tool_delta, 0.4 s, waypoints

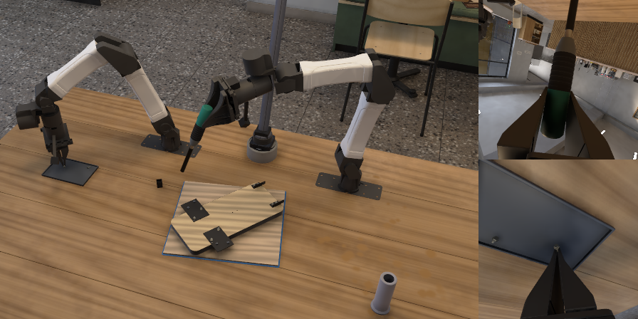R -544 1131 1322, -5 98 17, -93 1 -36, 1. L -83 846 1162, -90 21 -39, 42 9 -90, 30. Camera 1150, 1 64 77, 100 -1 0

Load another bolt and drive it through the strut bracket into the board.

R539498469494510493499 L513500506500501501490
